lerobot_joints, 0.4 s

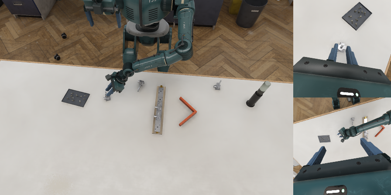R joints 128 26 -84 82 -57 115 -114, 402 -110 483, -1 0 -100, 0 100 0, 110. L joints 79 6 -104 81 69 -33 18, 488 -161 69, 25 -62 -75, -93 -38 0, 26. Torso joints 359. Base. Camera 1078 169 1035, -51 -9 -86, -12 99 -3
{"right_j1.pos": 127.8, "right_j2.pos": 25.6, "right_j3.pos": -83.7, "right_j4.pos": 81.5, "right_j5.pos": -56.7, "right_j6.pos": 115.3, "right_j7.pos": -114.3, "right_grip.pos": 100, "left_j1.pos": 79.3, "left_j2.pos": 6.0, "left_j3.pos": -104.1, "left_j4.pos": 81.1, "left_j5.pos": 68.8, "left_j6.pos": -32.8, "left_j7.pos": 17.6, "left_grip.pos": 24, "t1.pos": 359.4, "forward.pos": 0.0, "left.pos": 0.0, "turn_left.pos": 0.0}

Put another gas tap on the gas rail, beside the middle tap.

{"right_j1.pos": 127.8, "right_j2.pos": 25.6, "right_j3.pos": -83.7, "right_j4.pos": 81.5, "right_j5.pos": -56.7, "right_j6.pos": 115.3, "right_j7.pos": -114.3, "right_grip.pos": 100, "left_j1.pos": 76.4, "left_j2.pos": 1.9, "left_j3.pos": -104.4, "left_j4.pos": 74.1, "left_j5.pos": 70.0, "left_j6.pos": -31.0, "left_j7.pos": 14.2, "left_grip.pos": 24, "t1.pos": 359.4, "forward.pos": 0.0, "left.pos": 0.0, "turn_left.pos": 0.0}
